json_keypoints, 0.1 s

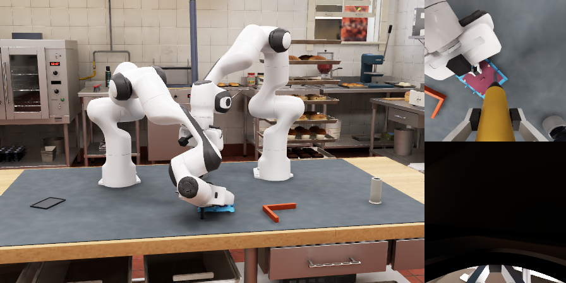R 461 -6 42, -81 38 -44, -43 -90 0, 0. L 410 -38 198, 3 -4 -100, -78 -63 1, 37. Camera 2123 -259 612, -97 15 -20, 15 99 0
{"right": {"points": [558.7, -52.3, 94.2, 465.4, 2.7, 41.6, 456.9, -15.4, 41.6]}, "left": {"points": [407.0, -33.5, 317.6, 388.2, -56.4, 197.9, 432.1, -20.6, 197.6]}}

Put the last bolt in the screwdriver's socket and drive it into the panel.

{"right": {"points": [558.1, -53.2, 90.6, 464.9, 1.7, 37.7, 456.4, -16.4, 37.8]}, "left": {"points": [406.7, -33.4, 316.2, 392.0, -53.1, 196.4, 428.3, -23.7, 196.2]}}
